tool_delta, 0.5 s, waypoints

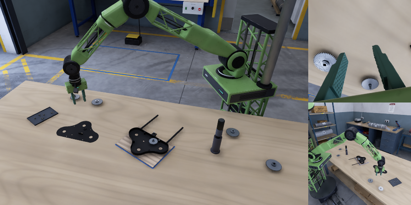R -439 851 1184, 0 100 0, -87 0 -50, 48. Base. Camera 923, 0 59 81, 100 0 0

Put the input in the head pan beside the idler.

R339498532500500517490 B500500500
